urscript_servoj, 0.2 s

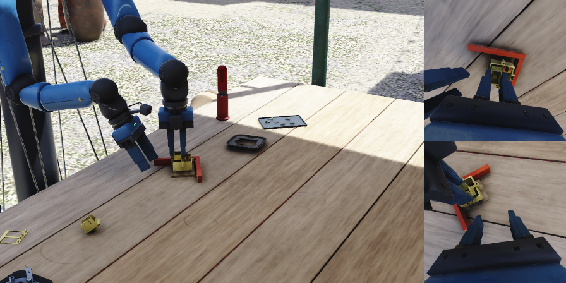R joints -2 3 100 9 -75 162, 561 -168 52, 47 16 -87, 33 -94 1, 56. L joints -30 46 41 1 -85 -24, 606 -91 63, 2 -2 -100, 81 58 0, 21. Torso joints 662. Base. Camera 1517 -1319 740, -50 77 -39, 84 54 -2
servoj([-0.0278, 0.0599, 1.7509, 0.1610, -1.3107, 2.8249]) # right
rq_move(102) # right
servoj([-0.5236, 0.8006, 0.7169, 0.0126, -1.4803, -0.4272]) # left
rq_move(197) # left
set_torso([0.662])
set_base([0.000, 0.000, 0.0000])

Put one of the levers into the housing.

servoj([-0.5235, 0.8032, 0.7054, 0.0125, -1.4707, -0.4273]) # left
rq_move(255) # left
set_base([0.000, 0.000, -0.0001])
